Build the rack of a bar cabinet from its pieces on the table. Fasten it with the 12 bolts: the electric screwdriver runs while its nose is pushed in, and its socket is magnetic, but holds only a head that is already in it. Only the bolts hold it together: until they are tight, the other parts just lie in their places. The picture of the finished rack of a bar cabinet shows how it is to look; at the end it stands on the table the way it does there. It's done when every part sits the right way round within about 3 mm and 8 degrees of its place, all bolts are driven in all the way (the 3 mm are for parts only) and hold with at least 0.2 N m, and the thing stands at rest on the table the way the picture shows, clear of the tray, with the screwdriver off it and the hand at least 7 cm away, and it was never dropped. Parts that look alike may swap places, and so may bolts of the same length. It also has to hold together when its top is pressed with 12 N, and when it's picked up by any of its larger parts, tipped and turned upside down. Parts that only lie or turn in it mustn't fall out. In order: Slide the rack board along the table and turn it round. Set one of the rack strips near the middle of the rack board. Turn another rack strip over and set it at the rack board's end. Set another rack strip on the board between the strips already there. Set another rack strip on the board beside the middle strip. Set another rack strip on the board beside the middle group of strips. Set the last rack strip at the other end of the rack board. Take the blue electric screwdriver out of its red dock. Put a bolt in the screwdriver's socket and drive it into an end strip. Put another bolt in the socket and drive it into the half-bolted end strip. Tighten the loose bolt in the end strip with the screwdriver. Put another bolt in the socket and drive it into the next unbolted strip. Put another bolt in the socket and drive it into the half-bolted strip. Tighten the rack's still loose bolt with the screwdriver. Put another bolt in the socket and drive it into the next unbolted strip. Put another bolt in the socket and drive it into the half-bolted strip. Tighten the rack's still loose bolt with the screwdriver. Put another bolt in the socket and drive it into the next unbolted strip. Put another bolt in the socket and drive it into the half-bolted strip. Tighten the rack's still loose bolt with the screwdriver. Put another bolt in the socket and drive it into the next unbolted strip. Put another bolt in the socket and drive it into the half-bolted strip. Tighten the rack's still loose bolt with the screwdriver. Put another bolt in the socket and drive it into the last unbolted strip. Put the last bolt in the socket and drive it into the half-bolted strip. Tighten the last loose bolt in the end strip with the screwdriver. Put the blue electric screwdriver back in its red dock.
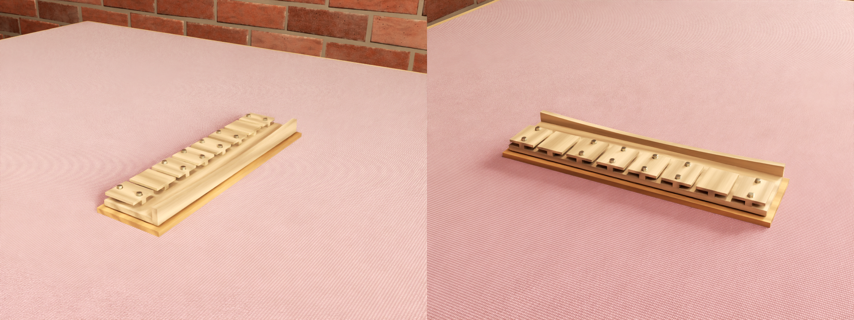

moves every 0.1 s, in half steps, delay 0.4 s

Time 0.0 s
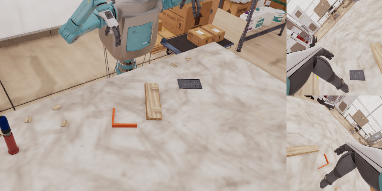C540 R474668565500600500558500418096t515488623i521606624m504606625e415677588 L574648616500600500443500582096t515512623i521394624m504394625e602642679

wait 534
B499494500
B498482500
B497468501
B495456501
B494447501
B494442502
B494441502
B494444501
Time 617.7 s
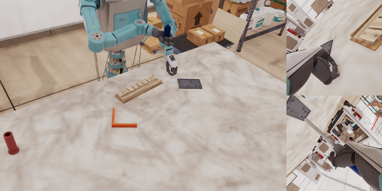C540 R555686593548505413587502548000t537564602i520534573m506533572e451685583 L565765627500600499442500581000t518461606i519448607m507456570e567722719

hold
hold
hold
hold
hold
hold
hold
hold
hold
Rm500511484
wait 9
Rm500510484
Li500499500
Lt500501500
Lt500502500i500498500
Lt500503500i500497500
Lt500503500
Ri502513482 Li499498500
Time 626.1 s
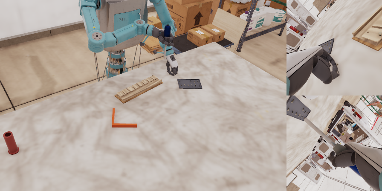C540 R555686593548505413587502548000t537564602i519534573m506533572e451685583 L566765628500600500438500578000t518460607i519447608m506457574e565723719

Lm500500497
Lm500500497
L499504502m500500497
Lm500500497
hold
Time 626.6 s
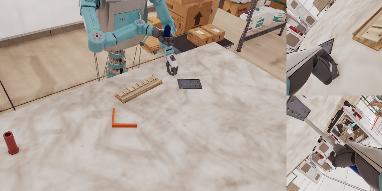C540 R555686593548505413588502548000t537564602i519534573m506533572e451685583 L565765628500600500438500578000t518460606i519447607m506456571e565723719

L499502502t500498499
L499500502
L499496502t500499500m500500501
L499488502i500502499
L500482500m500500502
L501482498
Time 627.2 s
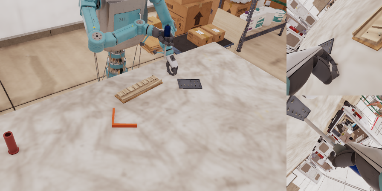C540 R555686593548505413588502548000t537564602i519534573m506533572e451685583 L565765628500600500438500578000t518460606i519447608m506456566e565723719

Ri503513482m500511485 L501488498m500500502
L500494500
hold
hold
L500500500m500500501
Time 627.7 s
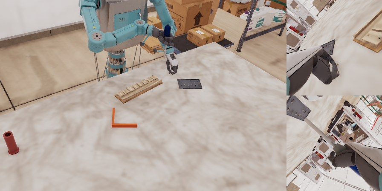C540 R555686593548505413588502548000t537564602i519534573m506533572e451685583 L565762628500600500438500578000t518460606i519447608m506456568e566723719

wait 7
Ri502513482
Rm499511484
hold
hold
hold
hold
Rm500510484
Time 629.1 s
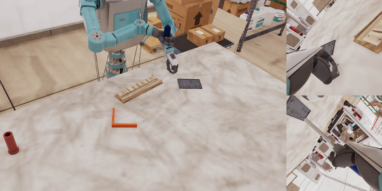C540 R555686593548505413588502548000t537564602i519534573m505533572e451685583 L565761628500600500438500578000t518460606i519447608m506457570e566723719

R500498500 L501494498502502505500
R501494503m501510484 L502488497503506515500
R502490505 L505482496502510529500e531480497
R503486511 L505474496502516542500
R504484514 L507464492499520555500
R504484514 L506456490495520563500
R504484514502502501500 L504454489486516566500
R505486519502504501500 L505456491479512566500
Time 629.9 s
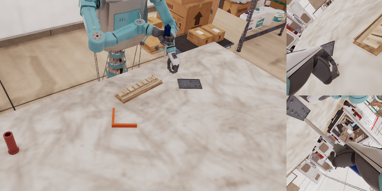C540 R555685594548505413588502548000t537564602i519534573m505533572e452684583 L565759627489599502442492581000t518460606i519447608m506457570e569721718

R506488522500506500500 L504458493473506565500
R506492522500506500500e529496509 L505460496467500564500
R506494522502508501500 L502462497462494561500
R507494524502508501500 L500462496459486557500
R509492525502508501500 L498466495458480555500
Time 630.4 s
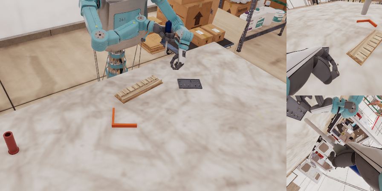C540 R556682598547506412588502547000t537564602i519534573m506533572e456683585 L564748625439579500466474590000t518460606i519447608m506457570e576715718

R507494524502508501500i503513482 L495474493459474553500
R508494523500506500500 L491484488461466549500
R508494523500506500500 L486492483463462546500
R506494522502506501500 L485498482469462540500
R505494519502506501500 L486504481474466534500e424520492
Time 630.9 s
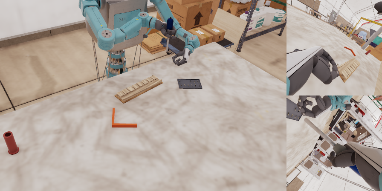C540 R558680604541505409591502542000t537564602i519534573m506533572e464683588 L564736623409532473469490595000t518460606i519447608m506457570e568722722

R504496514 L488506484482474524500
R504498509502502501500 L492506489490484515500e471504495
R501498503503502499500 L497502494494492506500
hold
R500500500 L500500500
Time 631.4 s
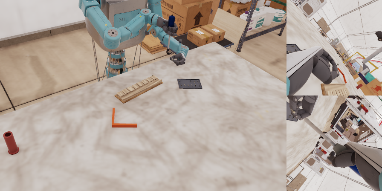C540 R559679609536505407593502536000t537564602i519534573m506533572e472684593 L562731617420485442442502581000t518460606i519447608m506457570e544731721

hold
hold
hold
hold
Rm500510483
hold
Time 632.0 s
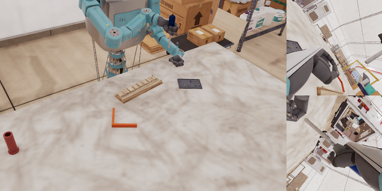C540 R560679610535506406594502535000t537564602i519534573m506533572e473684594 L561732615426476437435502576000t518460606i519447608m506457570e540731720

hold
hold
hold
hold
hold
Rm500511484
hold
hold
hold
hold
hold
hold
hold
hold
Ri502513483
hold
hold
hold
hold
Ri503513483
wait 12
Rm500511485
hold
hold
hold
hold
hold
hold
hold
R502502497500502500500 L498500499500498500500e503500506
R507508492
R511516488502504501500 L500500500500496500500e501500510
R513520484502508501500m500511484 L500500500500492500500
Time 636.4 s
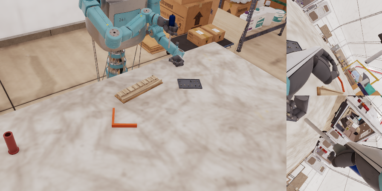C540 R560679610535506406594502535000t537564602i520534573m505533572e473684594 L561732615426477438435502576000t518460606i519447608m506457570e540731720

R515526481500510500500 L499500502500490500500e495500513
R517532477500510500500 L499500502500490500500
R516532479500508500500 L499500502500492500500e496500511
R513528484502506501500 L499500502499492502500
R506522490502504501500 L499500502
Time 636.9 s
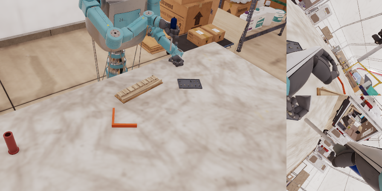C540 R562682607530505405595502530000t537564602i520534573m505533572e474685596 L561732615429476434432502573000t518460606i519447608m506457570e540731722

R503518495 L499500502500496500500
R501514498
R500510500 L500500500
R498506499
R498504499i502513482
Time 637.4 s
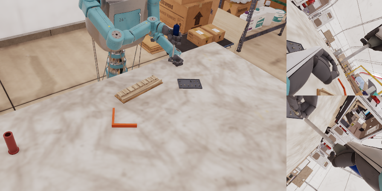C540 R565690603524504403597502524000t537564602i520534573m505533572e475688598 L561732615433476430427502569000t518460606i519447608m506457570e538732724

R500502500
Rm500510484
hold
hold
hold
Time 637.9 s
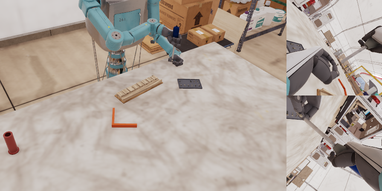C540 R565692602524504403597502525000t537564602i519534573m505533572e474689598 L561732615434476429427502568000t518460606i519447608m506457570e537732725

hold
hold
hold
hold
hold
hold
hold
hold
hold
hold
Rm500510483
hold
hold
hold
hold
hold
hold
hold
Rm500511484
Ri503513482
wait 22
Rm501511485
hold
Li500501500
hold
hold
Rm500511484
hold
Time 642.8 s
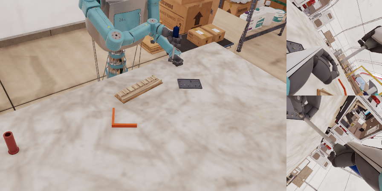C540 R565692602524504403597502525000t537564602i520534573m506533572e474690598 L561732615434476429427502568000t518460606i519447608m506457570e537732725

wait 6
Ri502513483
Rm499511484
hold
hold
hold
hold
Rm500511484
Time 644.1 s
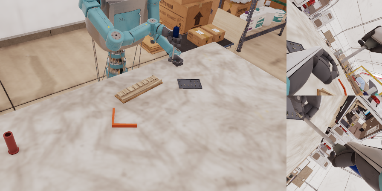C540 R565692602524504403597502525000t537564602i519534573m505533572e474690598 L561732615434476429427502568000t518460606i519447608m506457570e537732725

hold
hold
hold
Rm501511484 Li500502499
hold
hold
hold
Ri503513482
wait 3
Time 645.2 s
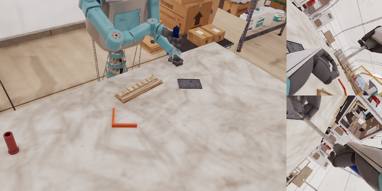C540 R565692602524504403597502525000t537564602i519534573m506533572e474690598 L561732615434476429427502568000t518460606i519448608m506457570e537732725

hold
hold
hold
Rm500511484
hold
hold
hold
hold
hold
hold
hold
Rm499511484
hold
hold
hold
hold
hold
hold
Rm500510484
hold
hold
hold
Rm501510484
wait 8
Rm500510484
hold
hold
hold
hold
Ri502513483
hold
hold
Rm499510484
hold
hold
hold
hold
Rm500510484
L500498500500498500500
L502496501500496500500
Rm501510483 L501494503500494500500
L499490502
L500492500500498500500
L501494498
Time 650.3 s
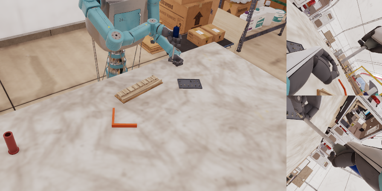C540 R565692602524504403597502525000t537564602i519534573m505533572e474690598 L561732615434476429426502567000t518460606i519448608m506457570e537732725

hold
L500496500
Rm500511484
L500498500
L500498500
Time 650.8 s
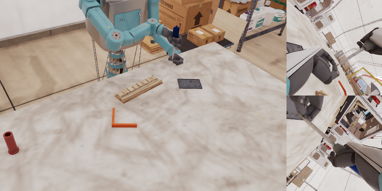C540 R565692602524504403597502525000t537564602i519534573m506533572e474690598 L561730615436476427425502566000t518460606i519448608m506457570e536732726

L500496500
Ri503513482
L500498500
hold
hold
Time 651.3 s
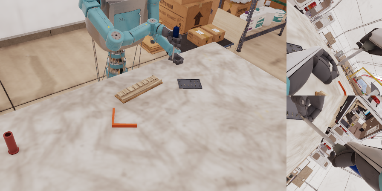C540 R565692602524504403597502525000t537564602i519534573m506533572e474690598 L562729615436476427425502566000t518460606i519448608m506457570e536732726

hold
L498500499
L498506499
L499510502
L502512501e503500499
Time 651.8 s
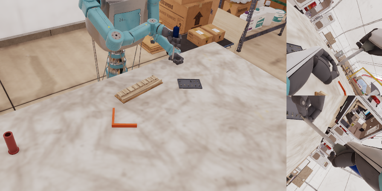C540 R565692602524505403597502525000t537564602i519534573m506533572e474690598 L562729615436476427425502566000t518460606i519448608m506457570e537732726

L500512500
L498508499
L498506499
L500504500
hold
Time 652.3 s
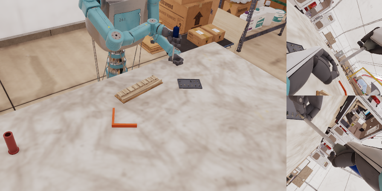C540 R565692602524504403597502525000t537564602i519534573m506533572e474690598 L562731615436476427425502566000t518460606i519448608m506457570e536732725

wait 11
Rm500511485
hold
hold
hold
hold
hold
hold
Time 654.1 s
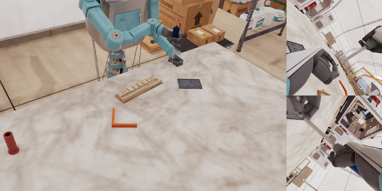C540 R565692602524504403597502525000t537564602i519534573m505533572e474690598 L561732615436476427425502566000t518460606i519448608m506457570e536732725

hold
hold
hold
hold
hold
Rm500511484
hold
hold
hold
hold
hold
hold
hold
hold
hold
hold
hold
hold
Ri502513483
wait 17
Ri503513482
hold
hold
hold
hold
hold
hold
hold
hold
hold
hold
hold
Rm500510483
hold
hold
hold
hold
hold
Rm500511484
hold
hold
hold
hold
hold
hold
hold
L500496500
L500492500
L497490501500502500500
L497488501
L500490500
hold
L500498500
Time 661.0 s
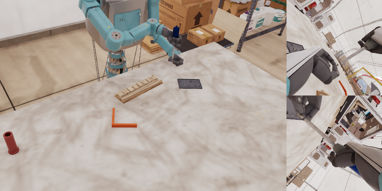C540 R565692602524504403597502525000t537564602i519534573m505533572e474690598 L561731615436476427425502566000t518460606i519448608m506457570e536732725

L500496500
hold
L502498501
L502498501
L500496500
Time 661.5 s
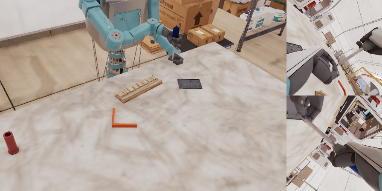C540 R565692602524504403597502525000t537564602i519534573m505533572e474690598 L561729615435476428425502566000t518460606i519448608m506457570e537732726

hold
L500498500
hold
Rm500511485
L500500500
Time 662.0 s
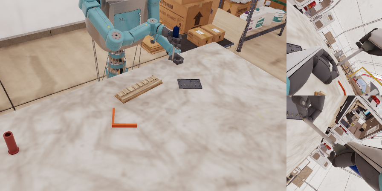C540 R565692602524504403597502525000t537564602i519534573m505533572e474690598 L561729615435476427425502566000t518460606i519447608m506457570e538732726

L500502500
L500508500
L502510501
L502512501
L499510502
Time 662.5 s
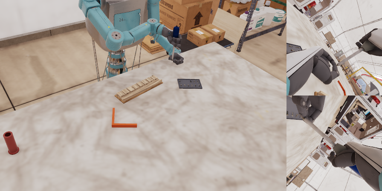C540 R565692602524505403597502525000t537564602i519534573m505533572e474690598 L561729615435476428425502566000t518460606i519447608m506457570e538732726

L497508501
L497506501
L500504500
hold
hold
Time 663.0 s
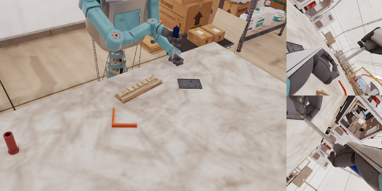C540 R565692602524504403597502525000t537564602i519534573m505533572e474690598 L562731615435476428425502566000t518460606i519447608m506457570e537732725

Ri502513483
hold
hold
hold
hold
Rm501511484
hold
hold
hold
hold
hold
Rm500511484
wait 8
Rm500510484
Ri503512482
hold
hold
hold
hold
hold
hold
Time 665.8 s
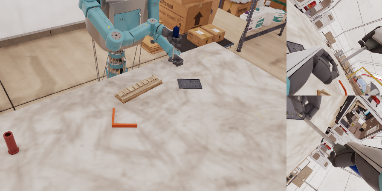C540 R565692602524504403597502525000t537564603i520534573m505533572e474690598 L562732615435476428425502566000t518460606i519447608m506457570e537732725

hold
hold
hold
Rm499510484
hold
hold
hold
hold
Rm500510484
hold
hold
hold
hold
hold
Rm501510484
hold
hold
hold
hold
hold
hold
hold
hold
Ri502513483
Rm500511484
hold
hold
hold
hold
hold
hold
Rm499510484
hold
hold
hold
hold
Rm500510484
hold
hold
Rm501510484
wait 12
Rm500510484
hold
Ri503513482
hold
hold
L500498500
L500494500500498500500
L500490500
L498490499
L500490500
L499492502
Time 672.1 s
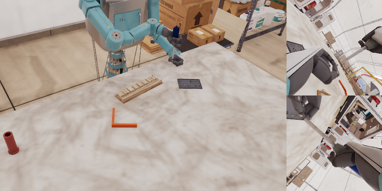C540 R565692602524504403597502525000t537564603i520534573m506533572e474690598 L562732615435476428425502566000t518460606i519447608m506457570e537732725

hold
L500498500
L500496500
L500496500
L500498500
